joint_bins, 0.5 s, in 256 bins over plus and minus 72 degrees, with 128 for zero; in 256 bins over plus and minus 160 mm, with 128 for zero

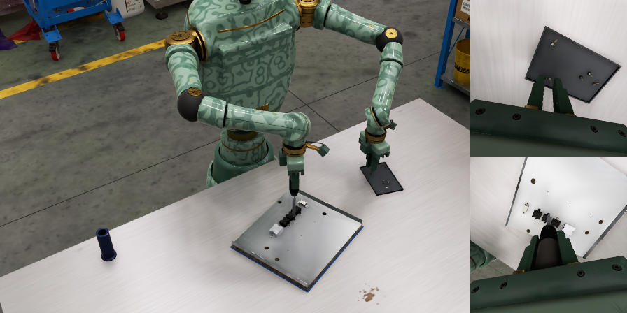R joints 98 26 -101 81 -115 94 -33, 546 -135 185, -1 2 -100, 86 -51 -2, 29. L joints 86 37 -110 87 -119 74 -63, 499 223 39, 0 0 -100, 100 -10 0, 15. Torso joints 328. Base. Camera 1606 -897 1380, -68 36 -64, 51 86 -5

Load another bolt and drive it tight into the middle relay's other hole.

127 127 128 127 128 127 128 1 128 128 128 128 128 128 128 36 128 128 128 128
